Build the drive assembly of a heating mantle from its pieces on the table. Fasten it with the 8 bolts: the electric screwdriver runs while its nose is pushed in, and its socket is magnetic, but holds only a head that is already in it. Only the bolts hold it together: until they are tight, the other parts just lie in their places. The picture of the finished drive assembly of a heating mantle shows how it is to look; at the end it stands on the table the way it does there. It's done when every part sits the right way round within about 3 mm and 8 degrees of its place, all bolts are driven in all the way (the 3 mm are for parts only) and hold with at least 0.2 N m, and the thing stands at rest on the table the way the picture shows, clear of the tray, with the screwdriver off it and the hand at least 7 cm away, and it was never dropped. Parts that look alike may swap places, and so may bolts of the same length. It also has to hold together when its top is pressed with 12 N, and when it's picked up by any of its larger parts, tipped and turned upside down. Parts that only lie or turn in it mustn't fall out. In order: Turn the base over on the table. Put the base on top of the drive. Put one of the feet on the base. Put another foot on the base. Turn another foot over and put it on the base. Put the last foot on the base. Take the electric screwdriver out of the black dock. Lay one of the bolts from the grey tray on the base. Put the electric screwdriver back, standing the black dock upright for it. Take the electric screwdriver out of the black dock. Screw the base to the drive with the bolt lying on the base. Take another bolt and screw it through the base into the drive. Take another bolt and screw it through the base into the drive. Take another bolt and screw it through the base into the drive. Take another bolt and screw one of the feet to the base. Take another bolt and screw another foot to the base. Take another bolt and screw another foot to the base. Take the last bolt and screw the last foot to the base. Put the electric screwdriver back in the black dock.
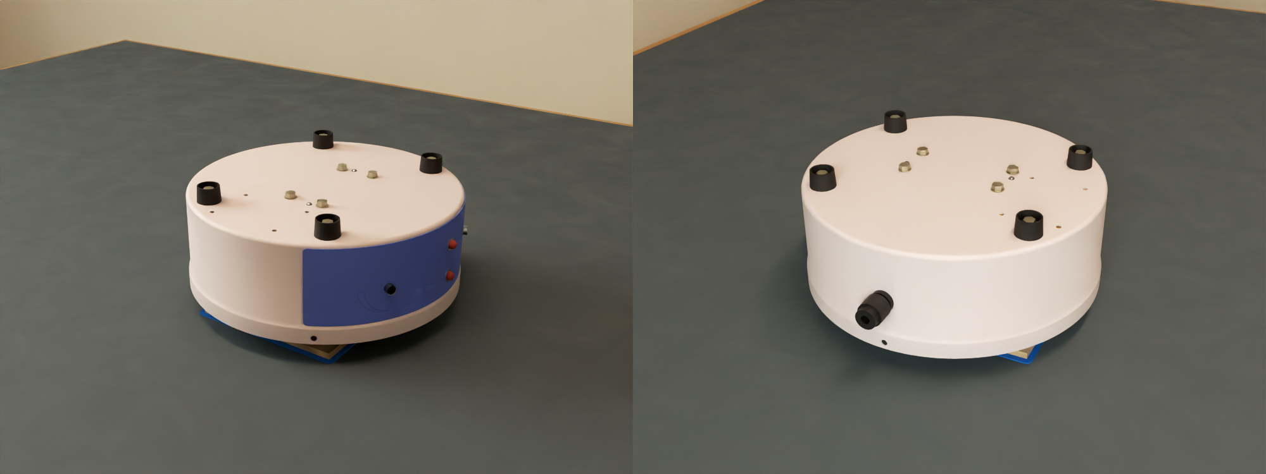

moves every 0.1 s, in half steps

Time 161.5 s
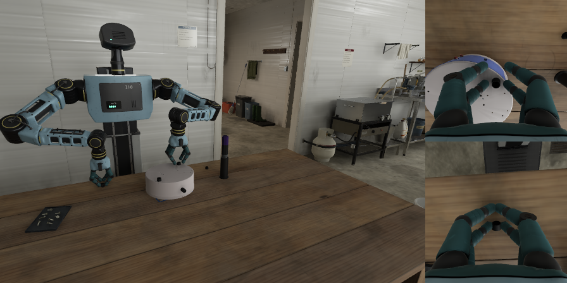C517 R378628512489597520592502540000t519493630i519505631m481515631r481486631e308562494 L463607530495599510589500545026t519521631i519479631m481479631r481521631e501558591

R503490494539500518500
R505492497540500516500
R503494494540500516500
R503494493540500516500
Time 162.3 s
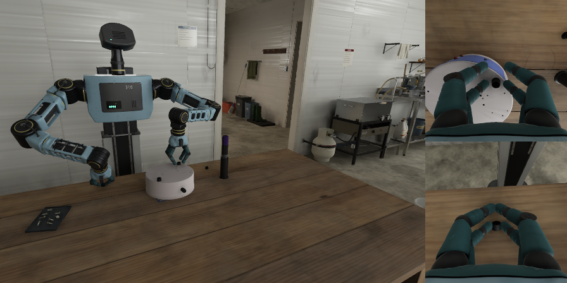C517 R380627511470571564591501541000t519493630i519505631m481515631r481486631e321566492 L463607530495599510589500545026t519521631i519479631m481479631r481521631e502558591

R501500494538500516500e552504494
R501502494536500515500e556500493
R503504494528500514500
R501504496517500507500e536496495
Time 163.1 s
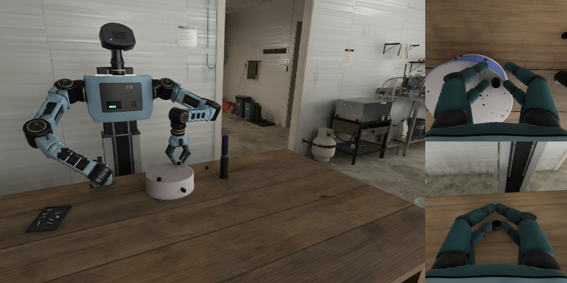C517 R380628509464551578591501541000t519493630i519505631m481515631r481486631e333565490 L463607530495599510589500545026t519521631i519479631m481479631r481521631e502558591

hold
hold
R498500502
hold
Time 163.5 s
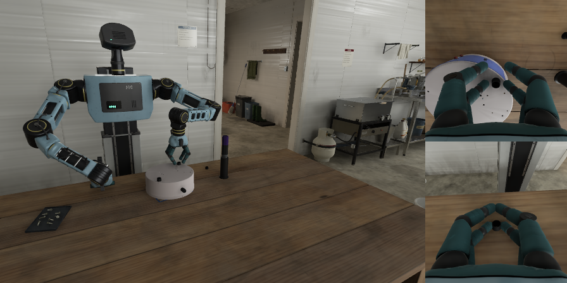C517 R380628509464552578591501541000t519493630i519505631m481515631r481486631e333565490 L463607530495599510589500545026t519521631i519479631m481479631r481521631e502558591

hold
Rt500499499i500500498m500496498r500504498
Rt500491501i500509500m500502500r500497500
R500500500t500487501i500515500m500506500r500493500
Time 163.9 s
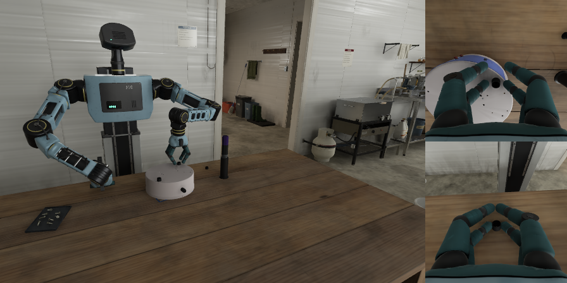C517 R380628509464552578591501541005t519488630i519509630m481516630r481485631e333565490 L463607530495599510589500545026t519521631i519479631m481479631r481521631e502558591

R500498502498500498500t500490501i500512501m500504501r500495500
R497490506489500494500t500492500i500511500m500506500r500494500
R494484509480500490500t500495500i500507500r500495500
R494480511472500488500
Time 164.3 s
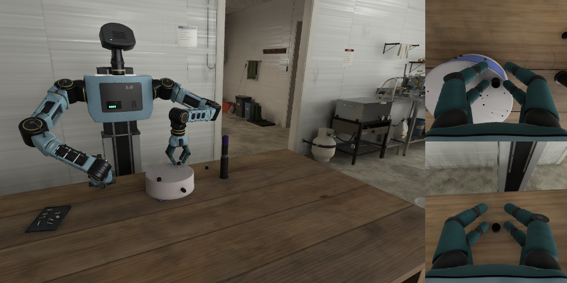C517 R380627510466557575591501541026t519478631i519521631m481521631r481479631e330564489 L463607530495599510589500545026t519521631i519479631m481479631r481521631e502558591

R494482511466500485500t500498500m500502500
R494486511459500482500
R494492511449500478500t500499500i500502500m500502500r500499500
R493496513444500475500
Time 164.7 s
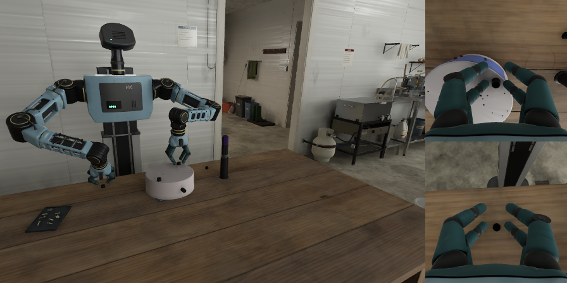C517 R379625511474580554591502541031t519476631i519524631m481524631r481476631e320559488 L463607530495599510589500545026t519521631i519479631m481479631r481521631e502558591

R493500513440500474500t500499500r500499500
R493502513442500474500t500499500r500499500
R496502511446500475500
R498500510459500480500e468510516
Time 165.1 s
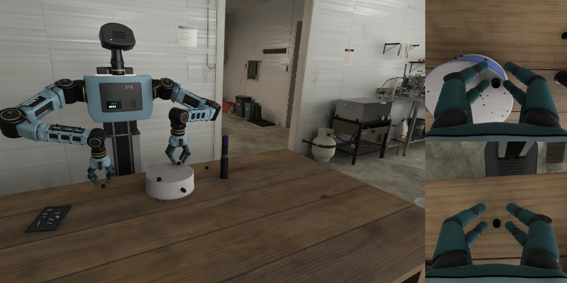C517 R379625512487596526591502541033t519475631i519525631m481524631r481476631e311555489 L463607530495599510589500545026t519521631i519479631m481479631r481521631e501558591

R499500506472500486500e475528522
hold
hold
R498500502498500500500
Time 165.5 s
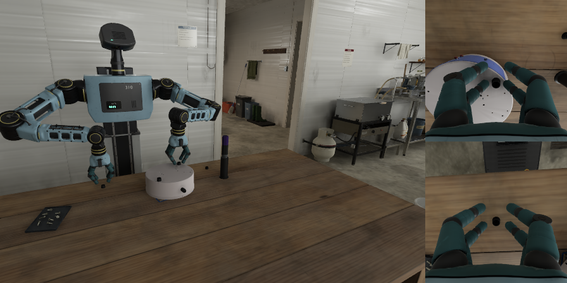C517 R379625512492599514592501540033t519475631i519525631m481525631r481475631e308558492 L463607530495599510589500545026t519521631i519479631m481479631r481521631e501558591

hold
hold
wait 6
Rt500502500i500498500m500499500r500502500
R500508500498500500500i500497500m500497500r500503500
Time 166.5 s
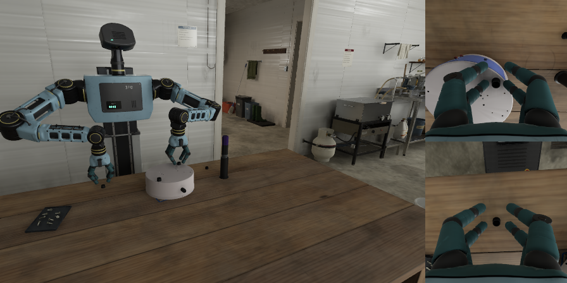C517 R379625513492599514591502540032t519476631i519524631m481524631r481476631e307558492 L463607530495599510589500545026t519521631i519479631m481479631r481521631e501558591

R501520496496500499500t500505499i500493499m500493499r500507499
R501526496t500506498i500492498m500492498r500508498
R500522498t500506499i500493498m500492498r500508498
R500514500i500494499m500494499r500506499
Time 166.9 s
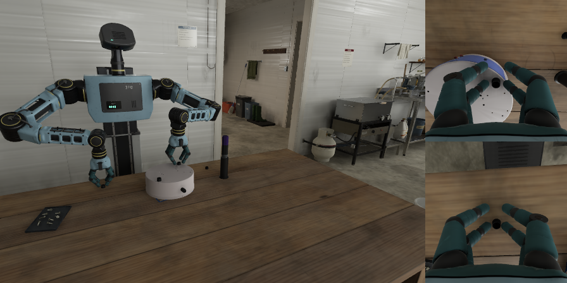C517 R379629512492599512591502540018t519483630i519516629m481516629r481484629e308560492 L463607530495599510589500545026t519521631i519479631m481479631r481521631e501558591

Rt500503500r500504499
R500502502t500497501i500504502m500505502r500495502
Rm500506502r500494502
Rm500507502r500493502
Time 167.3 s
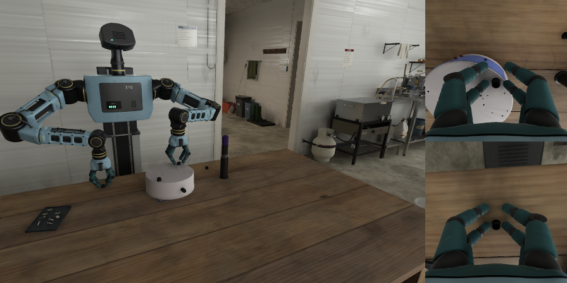C517 R379630512493599512592502540020t519481630i519517630m481518630r481482630e308560493 L463607530495599510589500545026t519521631i519479631m481479631r481521631e501558591

R498500502i500503501m500503501r500497501
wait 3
Rt500502500i500498500m500499500r500502500
Rt500504500i500495500m500496500r500505500
Ri500495500m500495500
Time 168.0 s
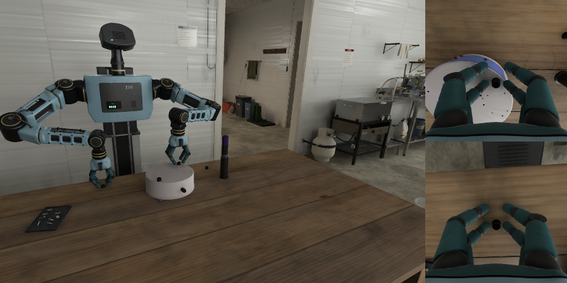C517 R379629512493599512592502540018t519483631i519517631m481519631r481482631e308560493 L463607530495599510589500545026t519521631i519479631m481479631r481521631e502558591

R500500502t500504500i500495500r500505500
Rt500504500i500495500m500495500r500505500
Rt500504500i500495500m500495500r500505500
Rt500504500i500495500m500498500r500501500
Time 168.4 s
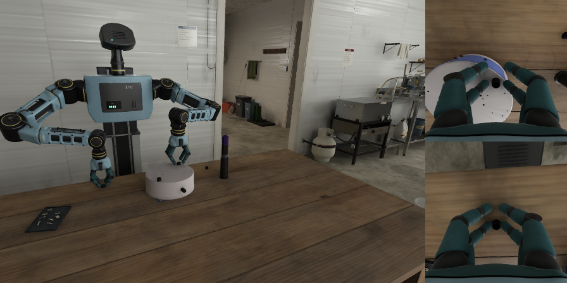C517 R379629512493599512592502540010t519487631i519512631m481515631r481485632e308560493 L463607530495599510589500545026t519521631i519479631m481479631r481521631e502558591

Rt500504501i500495500m500501500
Rt500504501i500495500
R498500500t500505500i500495500
Rt500502499i500499499m500498499r500502499
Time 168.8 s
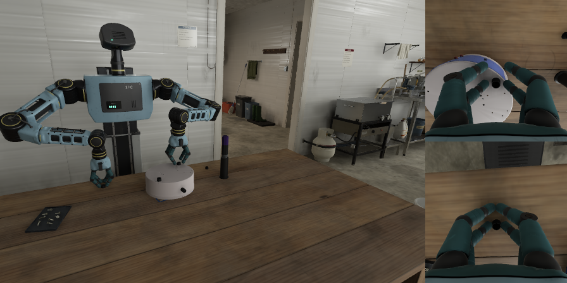C517 R379629512493599512592502540000t519492631i519507631m481516631r481485631e308560493 L463607530495599510589500545026t519521631i519479631m481479631r481521631e502558591

Rt500503498i500495498m500493498r500507498
R500500502t500504497i500493496m500490496r500510496
Rm500491497r500509497
Rt500504498m500491497r500509497
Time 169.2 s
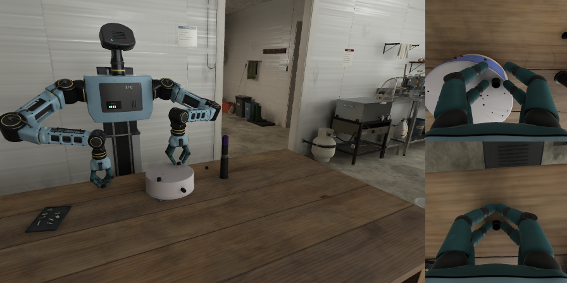C517 R379629512493599512592502540000t519493630i519505630m481515631r481486631e308560493 L463607530495599510589500545026t519521631i519479631m481479631r481521631e502558591

Rt500504499
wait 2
Re481574557
hold
R494502501500502500500
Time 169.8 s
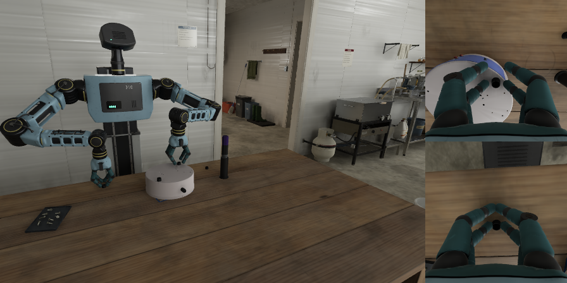C517 R379629512493599513591501540000t519493630i519506630m481515631r481486631e306568499 L463607530495599510589500545026t519521631i519479631m481479631r481521631e502557591

hold
hold
hold
hold
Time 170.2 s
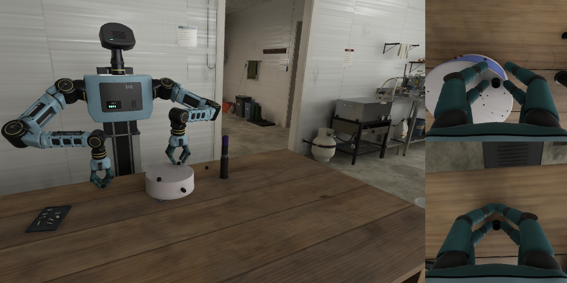C517 R379629512493599512592502540000t519493630i519506630m481515631r481487631e305569500 L463607530495599510589500545026t519521631i519479631m481479631r481521631e501557591

hold
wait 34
R500496502 L498498502
R504482503500496500500 L500490502
R510464500498488498500 L500480502
